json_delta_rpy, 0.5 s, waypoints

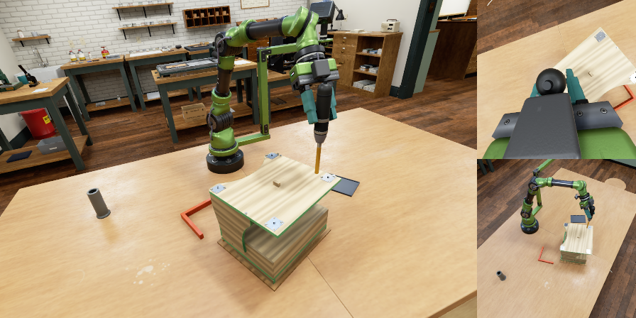R 509 112 1130, 52 -7 -85, -13 -99 -1, 36. Camera 957 -238 1350, -83 26 -50, 35 93 -9

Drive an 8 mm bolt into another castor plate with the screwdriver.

{"arm": {"position": {"x": 6.7, "y": 8.6, "z": -2.1}, "rotation": {"roll": 0.2, "pitch": -0.2, "yaw": 0.0}, "grip": 0.28}}
